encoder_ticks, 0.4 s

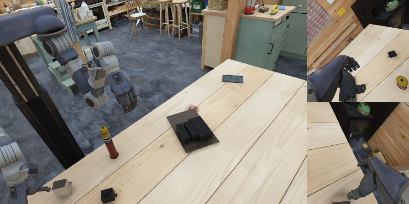R joints -15 5 3 101 -18 -89 66, 438 -170 872, -3 29 -96, 58 -78 -25, 88, tips 15 -4 125, 21 99 126, 4 98 126, -13 99 122, -28 98 106. L joints 15 29 6 119 17 -115 -19, 444 269 1083, 0 0 -100, -98 18 0, 54, tips 15 -12 124, 21 -81 125, 4 -81 126, -13 -82 122, -27 -84 109. Torso joints 676. Base. Camera 1008 8 1562, -63 47 -62, 67 74 -12
1875,2105,2087,3194,1847,1036,2803,88,15,-4,125,21,99,126,4,98,126,-13,99,122,-28,98,106,2224,2382,2111,3402,2243,742,1827,54,15,-12,124,21,-81,125,4,-81,126,-13,-82,122,-27,-84,109,676,0,0,2048

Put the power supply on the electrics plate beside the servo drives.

1882,2045,2082,3238,1894,1134,2621,88,15,-5,125,21,99,126,4,99,126,-13,99,122,-28,99,105,2223,2382,2111,3402,2243,742,1827,54,15,-12,124,20,-81,125,4,-81,126,-13,-82,122,-27,-84,109,676,0,0,2048
